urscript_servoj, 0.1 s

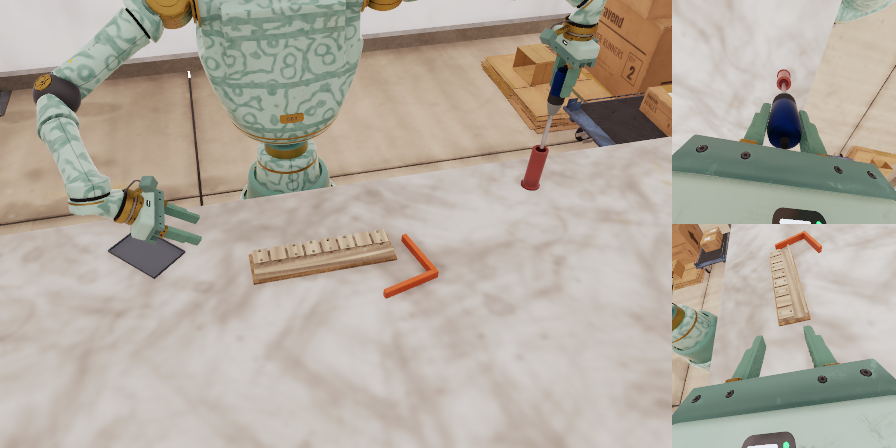R joints 47 59 -51 86 145 -82 118, 473 -258 892, -1 81 -59, 100 1 0, 54. L joints 78 96 -62 95 135 -121 -48, 354 581 1044, 0 -2 -100, -100 -1 0, 37. Torso joints 319. Base. Camera 1365 -165 1711, -71 16 -69, 22 98 0
servoj([0.8259, 1.0271, -0.8961, 1.4923, 2.5244, -1.4346, 2.0628]) # right
rq_move(130) # right
servoj([1.3540, 1.6734, -1.0827, 1.6570, 2.3592, -2.1065, -0.8462]) # left
rq_move(169) # left
set_torso([0.319])
set_base([0.000, 0.000, 0.0000])

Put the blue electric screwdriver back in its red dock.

servoj([1.3236, 1.6828, -1.1374, 1.6672, 2.2896, -1.9808, -0.9185]) # left
rq_move(192) # left
